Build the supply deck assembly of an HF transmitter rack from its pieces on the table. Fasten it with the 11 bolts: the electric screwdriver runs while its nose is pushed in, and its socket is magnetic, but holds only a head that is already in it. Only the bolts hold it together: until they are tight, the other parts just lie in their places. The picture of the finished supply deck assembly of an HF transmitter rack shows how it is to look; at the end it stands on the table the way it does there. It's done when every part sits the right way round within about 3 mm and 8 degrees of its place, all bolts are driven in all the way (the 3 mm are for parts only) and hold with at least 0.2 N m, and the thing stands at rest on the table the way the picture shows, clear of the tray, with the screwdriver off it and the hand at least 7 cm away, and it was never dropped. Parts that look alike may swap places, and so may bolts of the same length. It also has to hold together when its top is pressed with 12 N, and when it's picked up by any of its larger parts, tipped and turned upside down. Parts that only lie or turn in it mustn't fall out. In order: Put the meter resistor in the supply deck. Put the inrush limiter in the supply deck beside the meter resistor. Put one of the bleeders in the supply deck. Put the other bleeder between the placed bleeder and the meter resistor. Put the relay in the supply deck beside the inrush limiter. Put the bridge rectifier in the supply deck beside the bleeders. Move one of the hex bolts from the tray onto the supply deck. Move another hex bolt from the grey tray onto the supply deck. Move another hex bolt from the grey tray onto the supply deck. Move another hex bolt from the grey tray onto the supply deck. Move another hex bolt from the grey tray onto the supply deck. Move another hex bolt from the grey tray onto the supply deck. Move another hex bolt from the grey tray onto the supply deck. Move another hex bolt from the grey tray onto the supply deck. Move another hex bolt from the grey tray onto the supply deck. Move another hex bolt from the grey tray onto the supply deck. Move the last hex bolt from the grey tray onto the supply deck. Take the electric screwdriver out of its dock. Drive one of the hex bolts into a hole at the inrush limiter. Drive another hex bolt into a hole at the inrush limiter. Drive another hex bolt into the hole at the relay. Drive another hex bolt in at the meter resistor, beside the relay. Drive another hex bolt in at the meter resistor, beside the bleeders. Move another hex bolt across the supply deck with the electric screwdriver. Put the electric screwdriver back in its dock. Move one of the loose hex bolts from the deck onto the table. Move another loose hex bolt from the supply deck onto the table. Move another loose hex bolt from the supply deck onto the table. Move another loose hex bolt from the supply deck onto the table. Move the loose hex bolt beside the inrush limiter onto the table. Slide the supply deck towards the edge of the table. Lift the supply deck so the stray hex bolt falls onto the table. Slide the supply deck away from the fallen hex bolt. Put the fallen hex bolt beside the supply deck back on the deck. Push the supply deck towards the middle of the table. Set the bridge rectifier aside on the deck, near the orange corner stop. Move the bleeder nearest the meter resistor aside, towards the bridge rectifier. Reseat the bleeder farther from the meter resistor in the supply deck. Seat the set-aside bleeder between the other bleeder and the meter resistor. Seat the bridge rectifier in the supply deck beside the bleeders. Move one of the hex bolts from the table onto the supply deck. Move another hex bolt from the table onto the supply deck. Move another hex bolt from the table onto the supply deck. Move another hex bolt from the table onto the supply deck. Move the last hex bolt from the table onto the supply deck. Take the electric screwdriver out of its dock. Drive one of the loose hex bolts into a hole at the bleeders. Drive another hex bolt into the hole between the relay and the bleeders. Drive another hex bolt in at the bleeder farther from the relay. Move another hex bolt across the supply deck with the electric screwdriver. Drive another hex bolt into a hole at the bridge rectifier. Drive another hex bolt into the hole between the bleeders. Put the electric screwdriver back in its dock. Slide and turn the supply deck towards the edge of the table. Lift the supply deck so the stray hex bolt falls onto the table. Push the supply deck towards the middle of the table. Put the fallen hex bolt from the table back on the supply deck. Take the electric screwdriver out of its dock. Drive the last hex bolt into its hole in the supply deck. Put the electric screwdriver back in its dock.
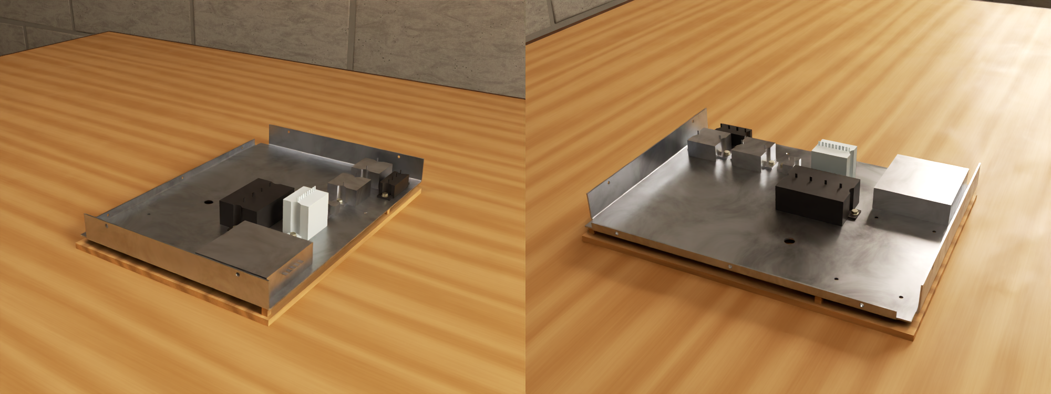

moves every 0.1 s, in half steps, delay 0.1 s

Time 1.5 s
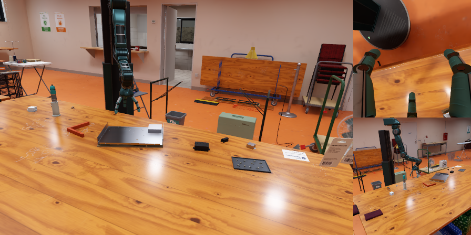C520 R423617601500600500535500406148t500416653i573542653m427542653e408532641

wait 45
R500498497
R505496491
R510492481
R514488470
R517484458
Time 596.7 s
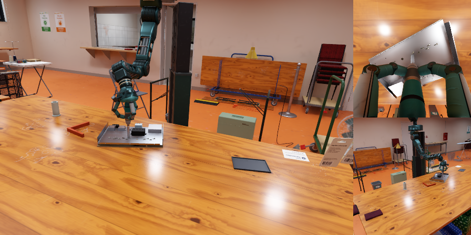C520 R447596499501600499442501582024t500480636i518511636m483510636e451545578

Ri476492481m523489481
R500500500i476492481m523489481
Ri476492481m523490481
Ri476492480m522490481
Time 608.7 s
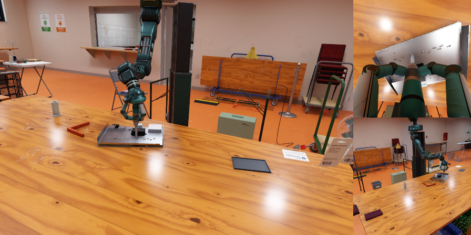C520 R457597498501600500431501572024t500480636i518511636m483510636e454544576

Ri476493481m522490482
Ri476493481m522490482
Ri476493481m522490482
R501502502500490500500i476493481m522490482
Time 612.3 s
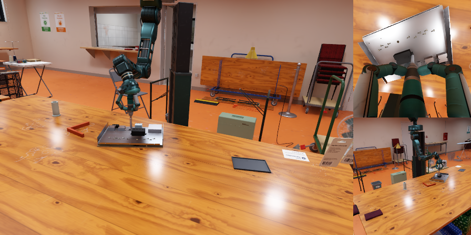C520 R448590514501600499431501572024t500480636i518511636m483510636e452550588

Ri476493482m522489482
Ri476493482m522489482
Ri476493482m522489482
Ri476493482m522489481
Ri476493482m522489481
Ri476493482m522489482
Ri476493482m522489482
Ri476493482m522489482
Ri476493482m522489481
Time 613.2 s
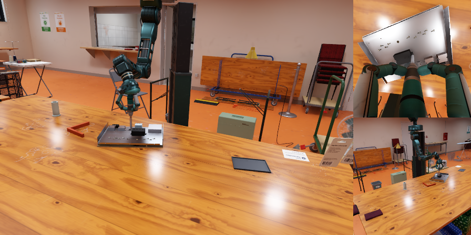C520 R448590514501600499431501572024t500480636i518511636m483510636e452550588

Ri476493482m522489481
Ri477493482m522489482
Ri477493482m522489482
R500502500i477493482m522489482
R500506500i477493482m522489481
R501510502i477493482m522489481
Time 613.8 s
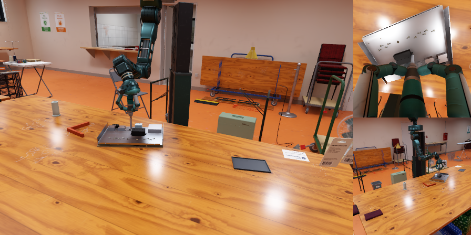C520 R448591514501600499431501572024t500480636i518511636m483510636e452550588

R501512502i477493482m522489482
R501514502i477493482m522489482
R500512500t500510494i477493482m522489481
R500508500i477493482m522489481
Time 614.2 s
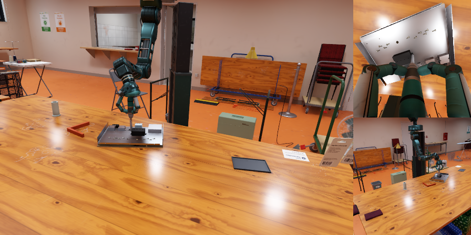C520 R448594514501600500431501572024t500480636i518511636m483510636e452550589

Ri477493482m522489482
R498500501i477493482m522489482
Ri477493482m522489482
Ri477493482m522489481
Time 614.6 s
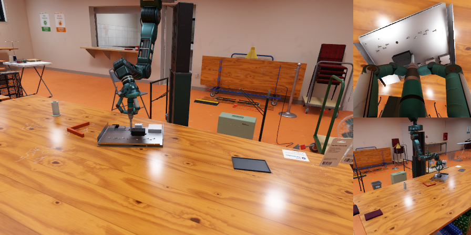C520 R448594514501600499431501572024t500480636i518511636m483510636e452550589

R500498500i477493482m522489481
Ri477493482m522489482
Ri477493482m522489482
Ri477493482m522489482
